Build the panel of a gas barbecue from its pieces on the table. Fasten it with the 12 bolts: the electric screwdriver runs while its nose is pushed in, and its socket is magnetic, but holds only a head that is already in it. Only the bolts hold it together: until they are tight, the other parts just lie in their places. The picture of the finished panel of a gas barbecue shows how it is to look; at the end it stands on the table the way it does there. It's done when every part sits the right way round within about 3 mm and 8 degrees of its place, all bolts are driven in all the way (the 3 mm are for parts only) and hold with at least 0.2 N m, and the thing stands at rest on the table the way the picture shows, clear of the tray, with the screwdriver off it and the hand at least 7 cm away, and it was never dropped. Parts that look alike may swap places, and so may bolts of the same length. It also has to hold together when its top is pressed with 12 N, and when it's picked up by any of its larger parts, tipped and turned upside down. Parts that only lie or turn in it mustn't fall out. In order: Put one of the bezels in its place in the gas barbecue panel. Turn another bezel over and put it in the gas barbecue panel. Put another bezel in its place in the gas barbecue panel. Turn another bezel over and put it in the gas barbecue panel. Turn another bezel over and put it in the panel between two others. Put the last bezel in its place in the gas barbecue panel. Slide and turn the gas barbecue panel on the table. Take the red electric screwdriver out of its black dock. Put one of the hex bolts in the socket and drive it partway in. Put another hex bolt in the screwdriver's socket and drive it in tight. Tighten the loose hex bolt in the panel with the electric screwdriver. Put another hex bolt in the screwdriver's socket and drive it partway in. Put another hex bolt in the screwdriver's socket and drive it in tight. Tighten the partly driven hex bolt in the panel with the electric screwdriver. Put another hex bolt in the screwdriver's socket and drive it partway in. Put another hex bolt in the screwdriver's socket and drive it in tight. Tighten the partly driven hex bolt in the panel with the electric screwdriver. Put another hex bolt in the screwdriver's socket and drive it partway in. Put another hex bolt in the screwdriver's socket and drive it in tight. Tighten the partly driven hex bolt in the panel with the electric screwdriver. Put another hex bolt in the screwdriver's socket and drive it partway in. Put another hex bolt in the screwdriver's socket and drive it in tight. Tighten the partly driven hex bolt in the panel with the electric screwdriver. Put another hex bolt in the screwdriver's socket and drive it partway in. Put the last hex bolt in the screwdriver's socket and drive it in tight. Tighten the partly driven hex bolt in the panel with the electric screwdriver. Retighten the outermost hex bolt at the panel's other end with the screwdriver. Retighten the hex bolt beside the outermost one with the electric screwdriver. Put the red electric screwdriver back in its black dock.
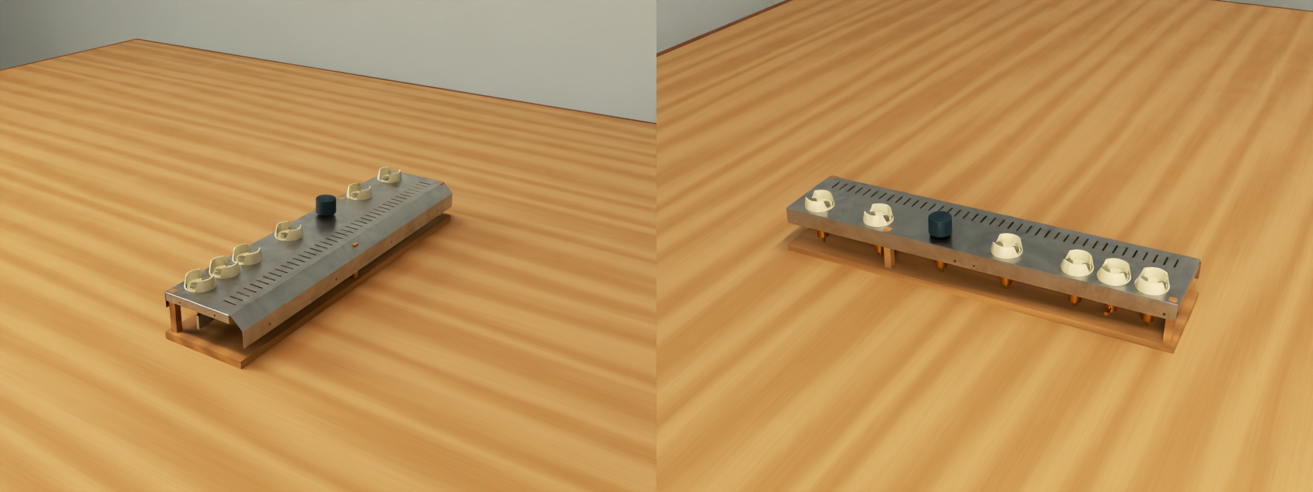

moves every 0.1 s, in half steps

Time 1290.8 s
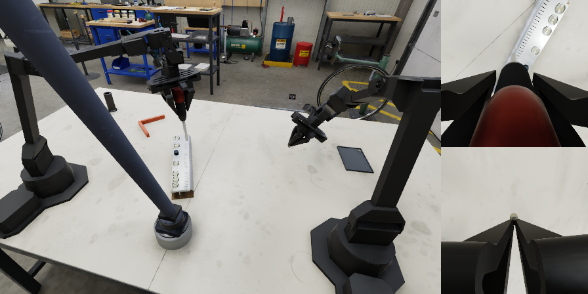C538 R564626418440579505422440516002 L472584404511599498412509453035

R355464483463540534500
R356472481456540534500
R356476481453538534500
R357480480449536532500
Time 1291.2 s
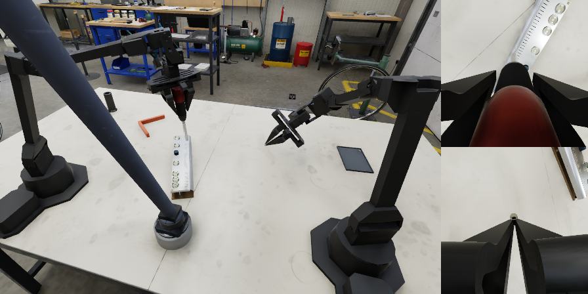C538 R541622415427568502441435549002 L472584404511599498412509453035

R358476484446536531500
R357468487445534530500
R358462491444532528500
R356460495444530528500
